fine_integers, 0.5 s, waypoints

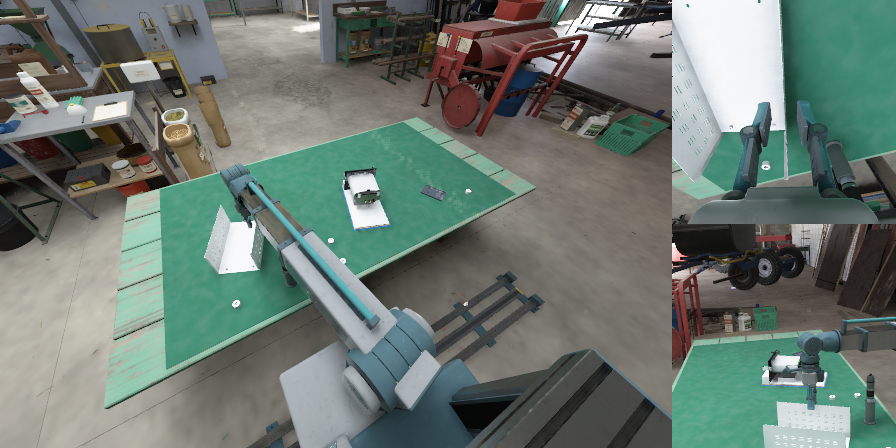R 685 142 130, 0 0 -100, -37 -93 0, 30. Base. Head -28 50. Camera 23 133 806, 57 -31 -76, -47 -88 0
68523,14232,13024,30833,-5980,-76,2965,0,0,0,-4925,8647

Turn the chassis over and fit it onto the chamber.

68471,14388,6142,30842,-5984,-70,2896,0,0,0,-4925,8647
